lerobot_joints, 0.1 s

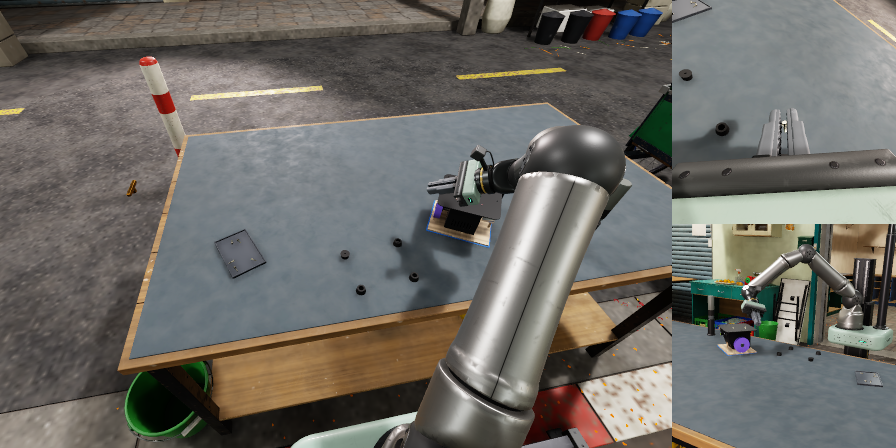R joints 40 45 0 84 65 71 36, 619 -242 153, 55 65 -52, 83 -49 27, 6. Torso joints 441. Base. Camera 12 135 694, 69 -13 -71, -18 -98 0
{"j1.pos": 40.4, "j2.pos": 45.4, "j3.pos": 0.1, "j4.pos": 84.3, "j5.pos": 64.5, "j6.pos": 70.5, "j7.pos": 36.4, "grip.pos": 6, "t1.pos": 440.8, "forward.pos": 0.0, "left.pos": 0.0, "turn_left.pos": 0.0}

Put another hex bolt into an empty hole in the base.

{"j1.pos": 44.5, "j2.pos": 47.3, "j3.pos": 0.1, "j4.pos": 81.3, "j5.pos": 69.5, "j6.pos": 72.1, "j7.pos": 43.1, "grip.pos": 0, "t1.pos": 440.8, "forward.pos": 0.0, "left.pos": 0.0, "turn_left.pos": 0.0}
